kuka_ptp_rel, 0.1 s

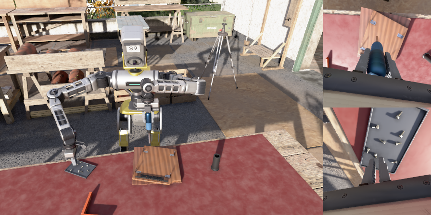R joints 79 58 -99 91 -96 73 -65, 459 -332 29, 0 -1 -100, 99 15 0, 9. L joints 107 32 -85 103 -72 100 -105, 398 97 288, -1 1 -100, -3 100 1, 32. Torso joints 367. Base. Camera 1407 168 1005, -85 0 -53, 0 100 0

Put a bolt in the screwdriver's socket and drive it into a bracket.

R: PTP_REL {A1 -0.40, A2 -0.16, A3 -0.09, A4 -0.24, A5 -0.18, A6 -0.43, A7 0.00}
R: GRIP(9.6)
L: GRIP(22.4)
